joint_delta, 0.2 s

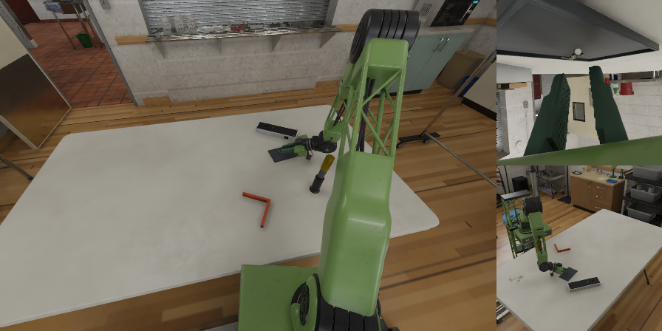R joints 14 51 120 90 59 0, 794 34 31, 29 81 -51, -96 25 -16, 22. Torso joints 587. Base. Head 2 48. Camera 18 197 747, 67 2 -74, 3 -100 0

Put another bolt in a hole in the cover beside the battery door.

R504507530591532514505 B500500500
